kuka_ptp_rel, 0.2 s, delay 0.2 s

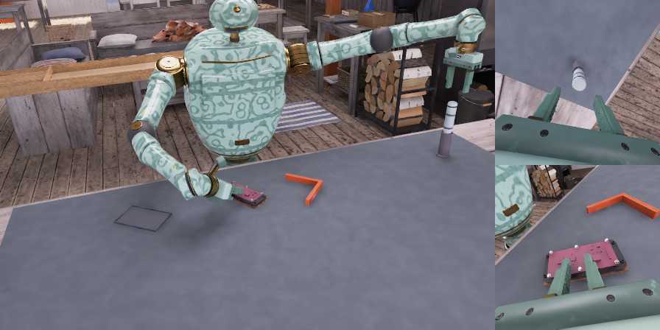R joints 79 28 -77 62 -85 108 -136, 513 -87 801, -53 68 -50, 79 62 1, 23. L joints 146 70 -123 38 -136 132 -157, 424 713 1025, 0 0 -100, -95 -30 0, 56. Torso joints 209. Base. Camera 1671 -249 1503, -87 15 -47, 20 98 -5

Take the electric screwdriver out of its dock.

L: PTP_REL {A1 -0.15, A2 1.54, A3 0.54, A4 2.62, A5 0.03, A6 -0.82, A7 1.94}
